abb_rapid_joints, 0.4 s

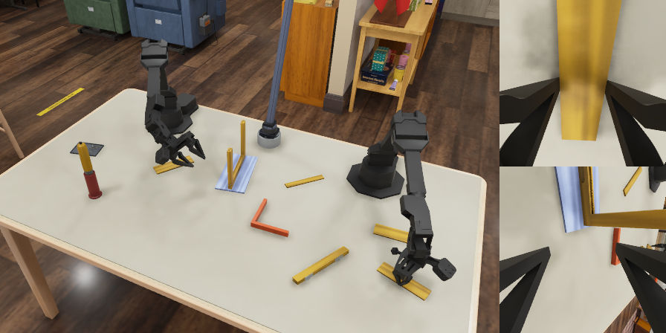R joints 30 18 97 50 64 -4, 383 -123 879, -21 67 -71, -10 71 70, 66. L joints -23 31 86 0 63 49, 497 653 772, 0 0 -100, -95 32 0, 43. Camera 1441 582 1843, -71 -33 -62, -43 90 0
T_ROB_R: MoveAbsJ [30.0,18.4,97.2,49.8,63.6,-3.9], vmax, fine, tool0;
T_ROB_R: g_MoveTo 66.0;
T_ROB_L: MoveAbsJ [-22.7,31.3,86.0,-0.1,62.6,48.8], vmax, fine, tool0;
T_ROB_L: g_MoveTo 43.0;

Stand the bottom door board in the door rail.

T_ROB_R: MoveAbsJ [31.1,18.4,96.1,47.6,62.4,0.3], vmax, fine, tool0;
T_ROB_R: g_MoveTo 53.6;
T_ROB_L: MoveAbsJ [-22.6,31.3,85.4,0.1,63.7,48.7], vmax, fine, tool0;
T_ROB_L: g_MoveTo 38.4;
